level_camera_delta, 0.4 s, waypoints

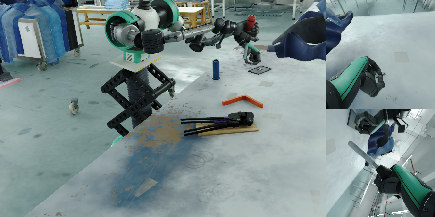R 434 451 1654, 85 30 -43, 45 0 89, 0, tips 36 65 102, 19 34 74, 6 33 74, -9 29 71, -21 27 69. L 434 664 1845, -23 87 -44, -97 -17 17, 0, tips 17 -41 105, 19 -54 108, 7 -45 63, -10 -43 56, -22 -42 51. Base. Camera 720, -4 43 90, 100 9 0

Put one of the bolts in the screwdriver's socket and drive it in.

R510513467521523514500t497509494i500510477m498508477r499511476l497513476 L481489466470498519500t503484490i504517487m500501500r500500500l501500500 B500500500
